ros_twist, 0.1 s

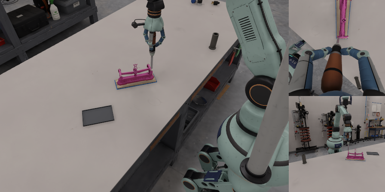R 506 -83 239, -1 5 -100, 37 -93 -5, 23, tips 0 -23 145, 15 10 142, -15 9 142. Base. Camera -14 659 836, 42 -54 -73, -79 -61 -1

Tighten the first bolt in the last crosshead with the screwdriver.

twist: {linear: {x: -0.005, y: 0.008, z: -0.010}, angular: {x: 0.00, y: 0.00, z: 0.00}}
gripper: {position: 0.008}
thumb: {thumb_x: 0.000, thumb_y: 0.000, thumb_z: 0.000}
index: {index_x: 0.000, index_y: 0.000, index_z: 0.000}
middle: {middle_x: 0.000, middle_y: 0.000, middle_z: 0.000}
cmd_vel: {linear: {x: 0.000, y: 0.000}, angular: {z: 0.00}}
